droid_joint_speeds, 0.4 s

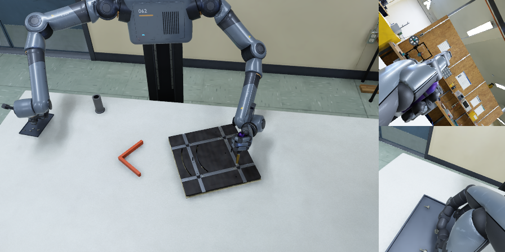R joints 26 84 -57 87 89 -95 -148, 336 -590 32, -4 -30 -95, -96 29 -5, 0, tips 17 39 107, 24 50 109, 6 44 68, -13 42 61. L joints 18 49 -43 76 33 44 109, 643 235 195, 26 -94 23, -94 -30 -18, 0, tips 70 -94 79, 25 -47 84, 6 -36 72, -13 -37 72. Torso joints 657. Base. Camera 1411 42 1087, -69 5 -73, 7 100 0

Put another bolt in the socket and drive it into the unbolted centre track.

[0.11, -0.19, 0.19, -0.11, 0.44, -0.12, 1.12, 1.00, 0.000, 0.000, 0.000, 0.000, 0.000, 0.000, 0.000, 0.000, 0.000, 0.000, 0.000, 0.000, -0.08, 0.09, 0.14, 0.33, 0.02, -0.23, -0.02, 1.00, 0.000, 0.000, 0.000, 0.000, 0.000, 0.000, 0.000, 0.000, 0.000, 0.000, 0.000, 0.000, 0.000, 0.000, 0.000, 0.000]
